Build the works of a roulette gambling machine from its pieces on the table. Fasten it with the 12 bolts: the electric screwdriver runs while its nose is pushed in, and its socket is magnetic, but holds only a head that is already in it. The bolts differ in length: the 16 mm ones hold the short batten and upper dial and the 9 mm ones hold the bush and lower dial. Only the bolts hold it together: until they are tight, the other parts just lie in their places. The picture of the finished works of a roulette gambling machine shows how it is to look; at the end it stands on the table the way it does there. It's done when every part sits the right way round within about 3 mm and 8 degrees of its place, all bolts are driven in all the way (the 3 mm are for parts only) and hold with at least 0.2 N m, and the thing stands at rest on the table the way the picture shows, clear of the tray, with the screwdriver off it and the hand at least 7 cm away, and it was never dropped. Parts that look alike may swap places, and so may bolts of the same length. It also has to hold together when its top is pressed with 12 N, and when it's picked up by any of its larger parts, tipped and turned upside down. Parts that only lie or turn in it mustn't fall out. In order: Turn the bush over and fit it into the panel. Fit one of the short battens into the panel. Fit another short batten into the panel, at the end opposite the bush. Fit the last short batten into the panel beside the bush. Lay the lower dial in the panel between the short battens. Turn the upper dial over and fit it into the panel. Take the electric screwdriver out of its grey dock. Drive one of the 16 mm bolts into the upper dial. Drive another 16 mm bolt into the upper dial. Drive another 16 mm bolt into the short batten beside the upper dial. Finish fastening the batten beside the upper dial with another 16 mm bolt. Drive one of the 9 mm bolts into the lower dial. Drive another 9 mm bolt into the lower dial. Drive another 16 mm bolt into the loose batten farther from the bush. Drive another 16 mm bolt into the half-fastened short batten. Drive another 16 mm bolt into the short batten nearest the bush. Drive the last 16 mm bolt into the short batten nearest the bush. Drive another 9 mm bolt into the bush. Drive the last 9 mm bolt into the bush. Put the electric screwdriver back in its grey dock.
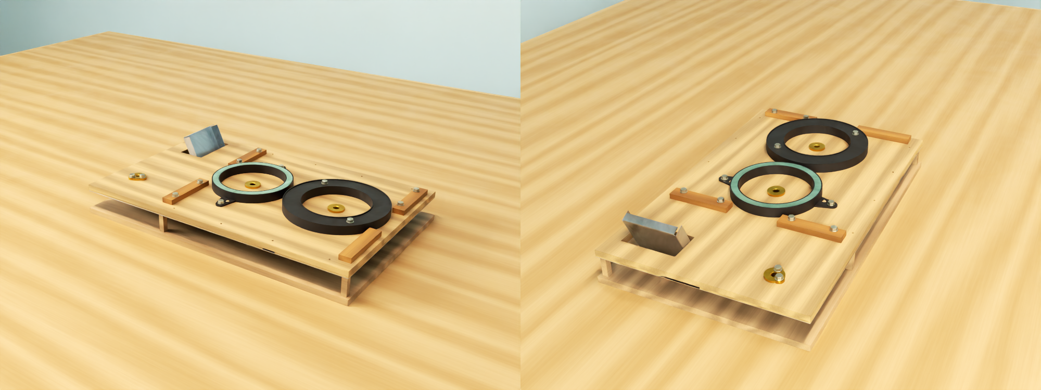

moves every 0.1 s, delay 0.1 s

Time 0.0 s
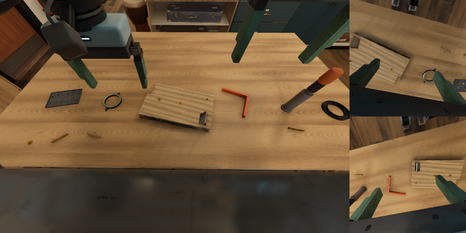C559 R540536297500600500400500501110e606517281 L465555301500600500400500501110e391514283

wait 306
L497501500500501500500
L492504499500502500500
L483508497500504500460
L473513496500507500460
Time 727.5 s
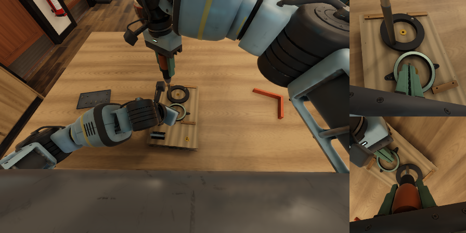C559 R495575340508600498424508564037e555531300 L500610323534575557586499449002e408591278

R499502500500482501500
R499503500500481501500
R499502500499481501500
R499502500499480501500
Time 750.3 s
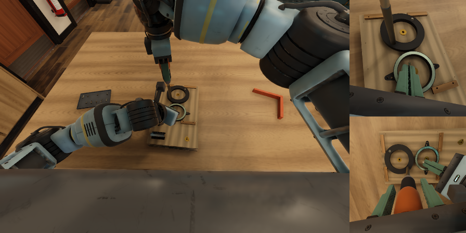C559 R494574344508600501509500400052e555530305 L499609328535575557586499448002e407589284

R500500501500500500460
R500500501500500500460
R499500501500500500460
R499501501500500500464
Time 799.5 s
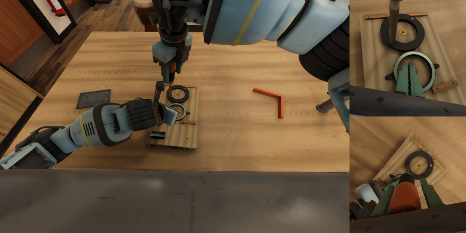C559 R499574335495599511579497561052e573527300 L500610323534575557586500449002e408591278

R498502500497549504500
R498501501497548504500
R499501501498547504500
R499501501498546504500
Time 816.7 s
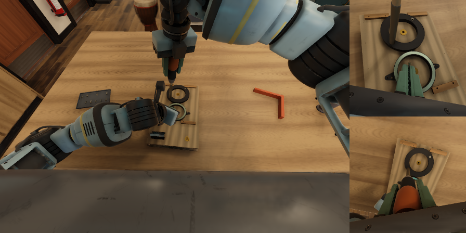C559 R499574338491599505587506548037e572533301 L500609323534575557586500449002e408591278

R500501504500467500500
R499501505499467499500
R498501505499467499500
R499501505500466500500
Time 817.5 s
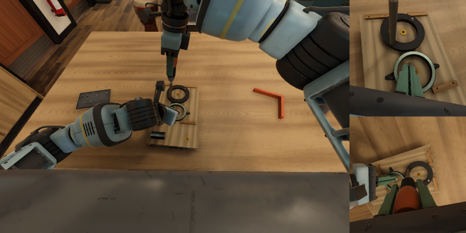C559 R498574341490599494505507600037e565534301 L500609323534575557586500449002e408591278

R497502504501467498500
R498502504501467499500
R498502504502467499500
R498502504502468499500
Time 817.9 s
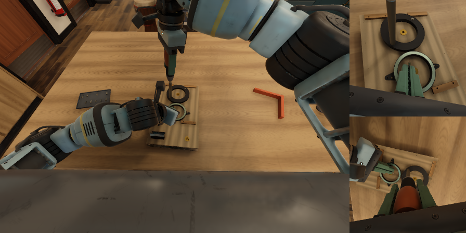C559 R497574341494599489456507589036e560533301 L500609323534575557586500449002e408591279

R498502504503468499500
R498502503503469500500
R498501503503469500500
R497501503503469500500
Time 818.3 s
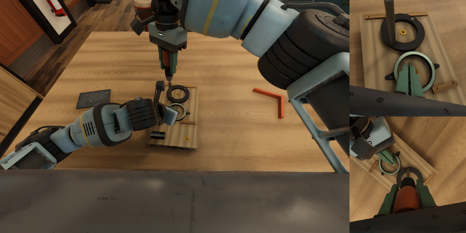C559 R496574341501599488416507554037e555533301 L500609323534575557586500449002e408591279

R496501502503470500500
R496501502502471501500
R497501502502471501500
R497501501502472501500
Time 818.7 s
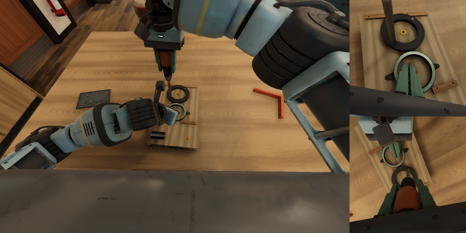C559 R495574341505599490402507518037e552532300 L500609323534575557586500449002e408591279

R497502501502473501500
R497501501501473501500
R497502501501474501500
R498502501501475502500
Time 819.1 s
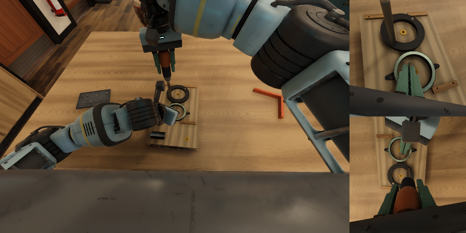C559 R494574340509599493403507477037e552531300 L500609323534575557586500449002e408591279

R498502500501476502500
R498503500501477502500
R498502501500478501500
R498502501500478502500
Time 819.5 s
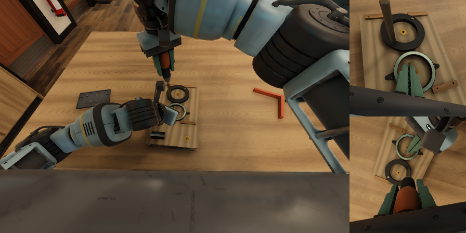C559 R494574339511599496417507445037e552531300 L500609323534575557586500449002e408591279

R498502501501484502500
R498502501501493502500
hold
R498502502500500502500
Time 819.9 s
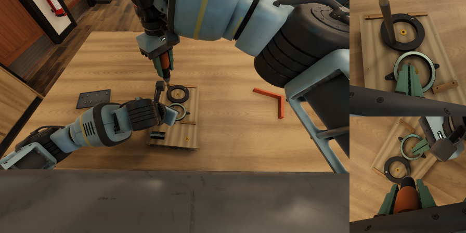C559 R494574339511599498426507433036e553531300 L500609323534575557586500449002e408591279

R499503502
R498502502
hold
hold
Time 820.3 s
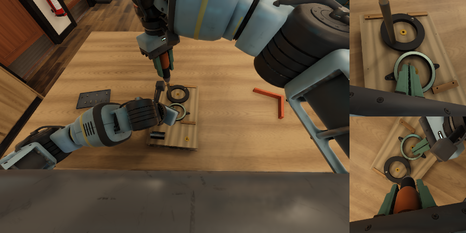C559 R494574339512599498426507433037e552531300 L500609323534575557586500449002e408591279

hold
hold
R499503502
R499502502
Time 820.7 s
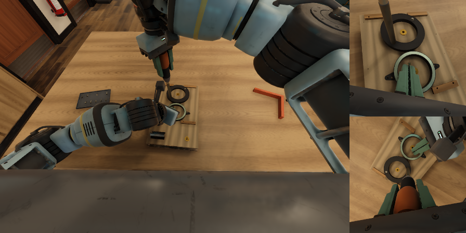C559 R494574339510599498426506433037e553531300 L500609323534575557586500449002e408591279

hold
R498502501
R498503501
R498502501
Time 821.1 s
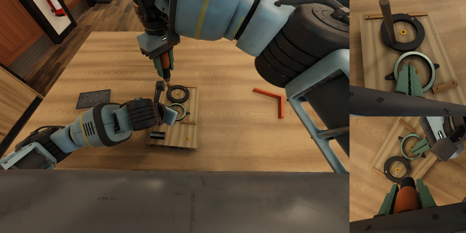C559 R494574339511599498426507433036e553531300 L500609323534575557586500449002e408591279

R499503502
R499502502
hold
hold
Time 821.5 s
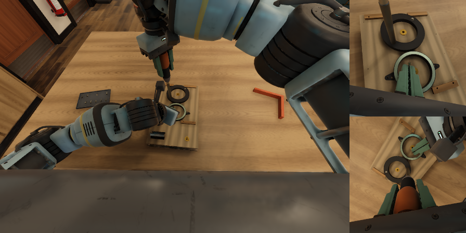C559 R494574339511599498426506433036e553531300 L500609323534575557586500449002e408591279

hold
hold
hold
hold
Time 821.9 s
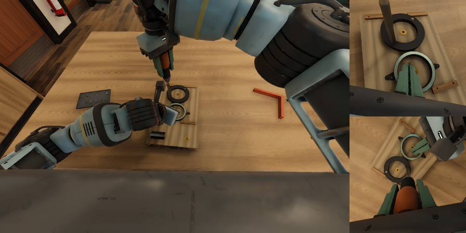C559 R494574339510599498426506433037e553531300 L500609323534575557586500449002e408591279

hold
hold
hold
hold
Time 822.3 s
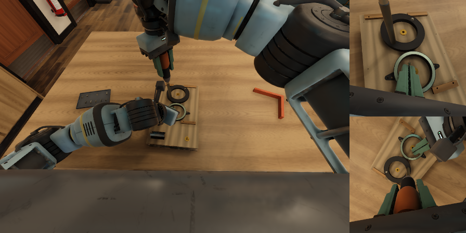C559 R494574339511599498426507433037e553531300 L500609323534575557586500449002e408591279

hold
R498503502
R499502502
hold
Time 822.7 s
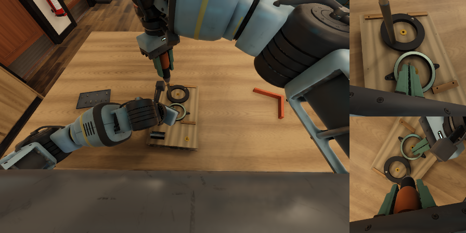C559 R494574339511599498426507433037e553531300 L500609323534575557586500449002e408591279

hold
R498503502
R498502502
hold
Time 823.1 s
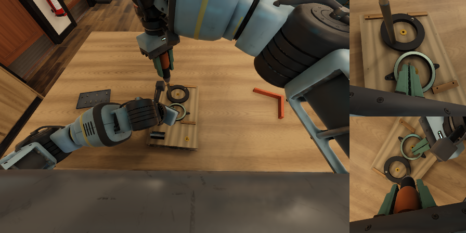C559 R494574339511599498426507433037e553531300 L500609323534575557586500449002e408591279

hold
R499503502
hold
R498502501
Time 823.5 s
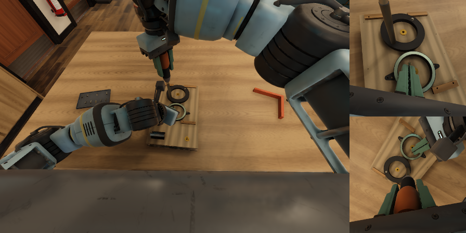C559 R494574339511599498426507433036e553531300 L500609323534575557586500449002e408591279

R498503501
R498502501
R499503502500500501516
R499503502
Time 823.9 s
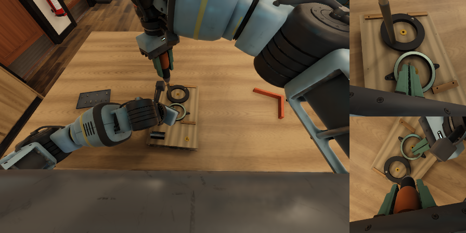C559 R494574339511599498426507433044e553531300 L500609323534575557586500449002e408591279

hold
R500501501500500501500
R500501501500506501500
R499501501501517500500
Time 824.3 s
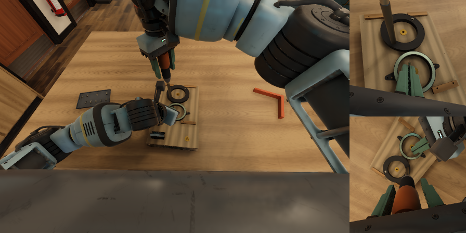C559 R494574339510600498424506436053e554531300 L500609323534575557586500449002e408591279

R499501501502526500500
R500501501503530500500
R500500501503532500500
R499500501503534500500
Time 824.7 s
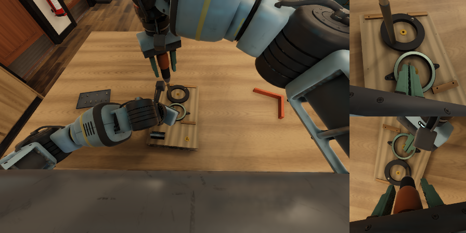C559 R494574339509600498404508474053e554531300 L500609323534575557586500449002e408591279

R498501501503537500500
R499501502503539500500
R499501502504541500500
R499501502504543500500
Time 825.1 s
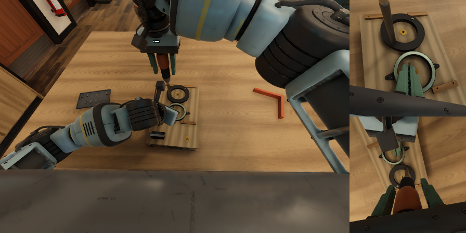C559 R493574339508600499406508533053e554531300 L500609323534575557586500449002e408591279

R499501502504544500500
R499501502504545500500
R499501502504547500500
R500501502504548500500
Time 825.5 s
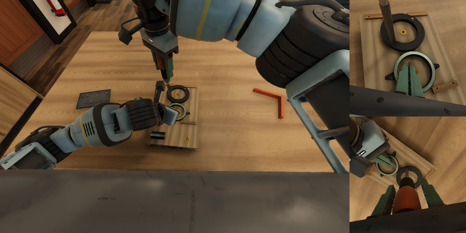C559 R493574339507600500449504586053e554531300 L500609323534575557586500449002e408591279

R500501502505549500500
R499501503505550500500
R499501503504550500500
R500501502504550500500
